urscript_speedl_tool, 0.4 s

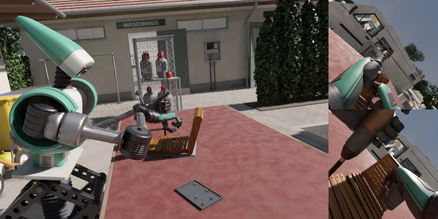R 37 372 1110, 51 86 5, 78 -48 39, 0, tips 17 36 106, 18 58 108, 6 43 74, -10 40 66, -21 39 59. L -14 245 1166, 38 -8 -92, -91 14 -38, 0, tips 66 -95 79, 21 -45 79, 5 -43 78, -11 -36 74, -28 -42 75. Base. Camera 481, -2 22 97, 100 9 0

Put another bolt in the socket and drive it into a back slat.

speedl(in_tool([0.000, 0.000, 0.000, 0.00, 0.00, 0.00]), a=5) # right
rq_move(255) # right
set_thumb([0.000, 0.000, 0.000]) # right
set_index([0.000, 0.000, 0.000]) # right
set_middle([0.000, 0.000, 0.000]) # right
set_ring([0.000, 0.000, 0.000]) # right
set_little([0.000, 0.000, 0.000]) # right
speedl(in_tool([-0.007, -0.001, 0.001, 0.00, 0.00, 0.00]), a=5) # left
rq_move(254) # left
set_thumb([0.000, 0.000, 0.000]) # left
set_index([0.000, 0.000, 0.000]) # left
set_middle([0.000, 0.000, 0.000]) # left
set_ring([0.000, 0.000, 0.000]) # left
set_little([0.000, 0.000, 0.000]) # left
set_base([0.000, 0.000, 0.000])
